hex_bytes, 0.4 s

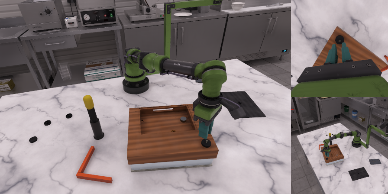R 179 444 404, 3 100 -4, -67 -1 -74, 18. Camera 592, -3 58 81, 100 5 0

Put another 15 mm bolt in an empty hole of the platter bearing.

8117FE8A67D4819BAECE5
